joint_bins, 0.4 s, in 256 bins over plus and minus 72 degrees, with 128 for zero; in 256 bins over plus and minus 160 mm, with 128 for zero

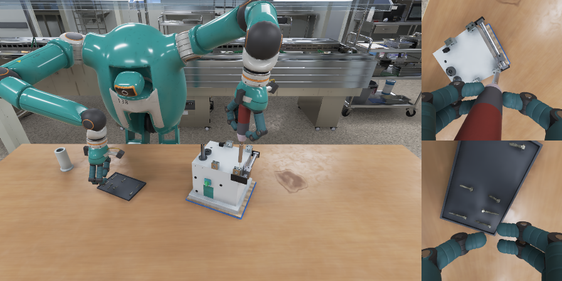R joints 92 38 -89 101 -102 78 -97, 428 -63 41, 4 -10 -99, 100 3 3, 12, tips 0 -15 129, 12 14 130, -12 14 131. L joints 124 73 -117 65 -54 90 41, 528 407 294, -13 -8 -99, 83 54 -15, 21, tips 0 19 129, 12 -17 130, -12 -21 130. Torso joints 460. Base. Camera 1057 323 607, -84 0 -54, 0 100 0

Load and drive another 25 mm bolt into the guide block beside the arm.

128 128 128 128 128 128 128 24 128 128 128 128 128 128 128 128 128 128 129 128 129 128 127 128 12 128 128 128 128 128 128 128 128 128 128 128 128 128
